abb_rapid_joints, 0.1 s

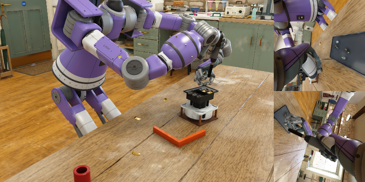R joints 92 6 -50 87 88 -54 -103, 542 211 1009, 59 70 -41, -74 67 6, 0, tips 65 96 79, 21 36 81, 5 32 72, -11 30 67. L joints 101 67 -87 93 137 -70 -147, 456 216 820, 36 -52 -78, 79 61 -5, 0, tips 18 -41 105, 19 -54 107, 7 -45 63, -10 -43 56. Torso joints 350. Base. Camera 883 -948 1254, -53 77 -36, 82 57 0
T_ROB_R: MoveAbsJ [91.8,6.1,-50.2,86.9,88.0,-53.8,-103.2], vmax, fine, tool0;
T_ROB_R: g_MoveTo 0.0;
T_ROB_R: Set_thumb [64.7,96.3,78.9];
T_ROB_R: Set_index [21.1,36.4,80.6];
T_ROB_R: Set_middle [4.9,31.9,72.4];
T_ROB_R: Set_ring [-10.9,30.0,66.6];
T_ROB_L: MoveAbsJ [100.6,67.3,-87.0,92.8,137.0,-70.4,-147.0], vmax, fine, tool0;
T_ROB_L: g_MoveTo 0.0;
T_ROB_L: Set_thumb [17.9,-40.8,105.4];
T_ROB_L: Set_index [19.0,-53.6,106.9];
T_ROB_L: Set_middle [6.6,-44.8,62.8];
T_ROB_L: Set_ring [-10.1,-43.3,56.0];
Set_torso [350.0];
Set_base [0.0,0.0,0.0];

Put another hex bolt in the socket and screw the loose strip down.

T_ROB_R: MoveAbsJ [92.0,6.1,-50.2,86.9,87.9,-53.9,-102.7], vmax, fine, tool0;
T_ROB_R: Set_thumb [64.1,95.5,80.6];
T_ROB_R: Set_index [21.1,36.2,79.3];
T_ROB_R: Set_middle [4.8,32.9,69.3];
T_ROB_R: Set_ring [-11.1,31.1,63.2];
T_ROB_L: MoveAbsJ [97.5,70.8,-86.9,95.1,144.6,-63.8,-156.8], vmax, fine, tool0;
T_ROB_L: g_MoveTo 0.6;
T_ROB_L: Set_thumb [20.9,-58.8,92.7];
T_ROB_L: Set_index [22.8,-38.0,95.0];
T_ROB_L: Set_ring [-10.0,-43.3,56.0];
